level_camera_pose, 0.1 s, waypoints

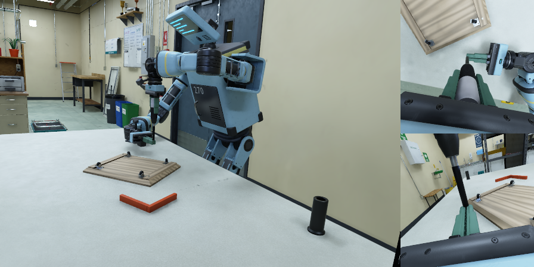R -212 342 1375, 68 4 -73, -73 0 -68, 2. L -207 187 1371, 1 100 0, -55 1 84, 31. Base. Camera 419, 1 20 98, 100 -6 0
R447586594568504427427500432002 L448547593501600500445501584031 B500500500

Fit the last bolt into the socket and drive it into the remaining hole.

R447585594568504427427500432000 L448547593501600500445500584000 B501500500
